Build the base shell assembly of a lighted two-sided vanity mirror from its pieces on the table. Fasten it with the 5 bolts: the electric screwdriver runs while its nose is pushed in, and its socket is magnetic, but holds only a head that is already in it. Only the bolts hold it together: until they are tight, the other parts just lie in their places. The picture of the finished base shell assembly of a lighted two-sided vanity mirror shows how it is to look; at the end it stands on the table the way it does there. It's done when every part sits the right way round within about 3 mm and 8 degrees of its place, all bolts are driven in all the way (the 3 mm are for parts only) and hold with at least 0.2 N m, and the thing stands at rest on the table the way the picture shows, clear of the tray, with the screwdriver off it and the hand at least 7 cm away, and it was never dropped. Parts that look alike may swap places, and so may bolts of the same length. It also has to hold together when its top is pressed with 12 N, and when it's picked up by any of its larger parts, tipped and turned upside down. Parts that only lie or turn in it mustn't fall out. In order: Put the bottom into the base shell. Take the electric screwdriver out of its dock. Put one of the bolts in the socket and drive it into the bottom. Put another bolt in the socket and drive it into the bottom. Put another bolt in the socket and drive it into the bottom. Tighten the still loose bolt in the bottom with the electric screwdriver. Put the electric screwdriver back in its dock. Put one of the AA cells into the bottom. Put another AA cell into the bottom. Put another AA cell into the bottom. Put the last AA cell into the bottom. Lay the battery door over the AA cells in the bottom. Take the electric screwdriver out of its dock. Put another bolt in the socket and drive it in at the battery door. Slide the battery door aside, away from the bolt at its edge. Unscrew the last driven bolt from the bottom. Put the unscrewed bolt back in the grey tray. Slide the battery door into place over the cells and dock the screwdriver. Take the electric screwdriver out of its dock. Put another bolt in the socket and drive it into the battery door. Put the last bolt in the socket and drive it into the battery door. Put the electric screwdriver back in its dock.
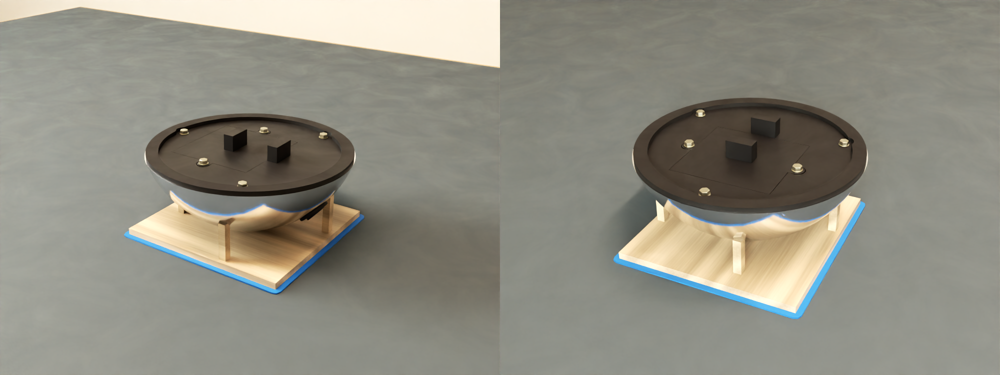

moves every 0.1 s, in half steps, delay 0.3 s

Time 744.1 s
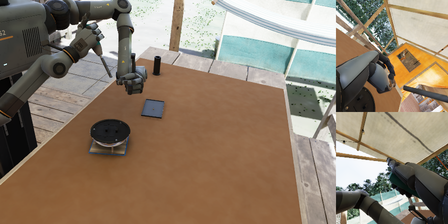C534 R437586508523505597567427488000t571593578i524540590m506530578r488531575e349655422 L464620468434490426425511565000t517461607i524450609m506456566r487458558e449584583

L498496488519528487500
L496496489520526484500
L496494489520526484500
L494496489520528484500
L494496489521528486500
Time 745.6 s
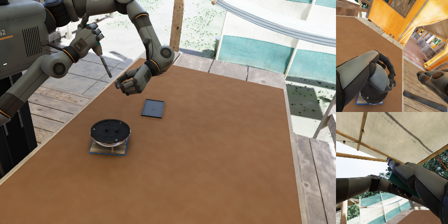C534 R437586507523505597567427488000t571593578i524540590m506530578r488531575e348655422 L461619463409541490482485597000t517460607i524450609m506456566r487458558e457568557

hold
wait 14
L499502503
L494508513
L491516522
R498498501 L490518527500502500500
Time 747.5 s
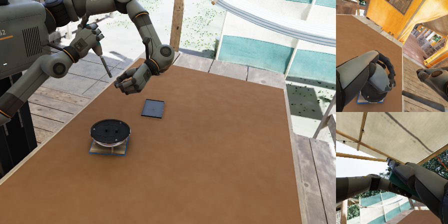C534 R437586508523505597567427488000t571593578i524540590m506530578r488531575e348655422 L460619464410543492484484597000t517460607i524450609m506456566r487458558e457567557

L490516527
L490508520
L489502517
L491498516
L490498514
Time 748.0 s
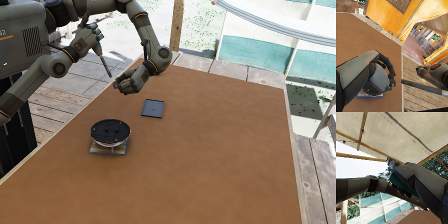C534 R437586508523505597567427488000t571593578i524540590m506530578r488531575e348655422 L458623470410543493485484598000t517460607i524450609m506456566r487458558e456568562

hold
L499500503
L500500500
hold
hold
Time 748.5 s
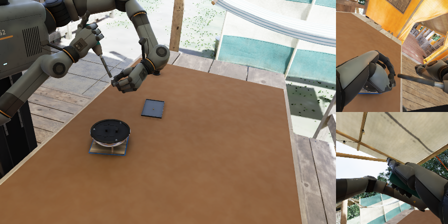C534 R437586508523505597567427488000t571593578i524540590m506530578r488531575e348655422 L456622473410543493485484598000t517460607i524450609m506456566r487458558e455567564

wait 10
L498498501499502504500
L498498501496510512500
L497496499492516518500
L497494499492518520500
L496496499493514515500
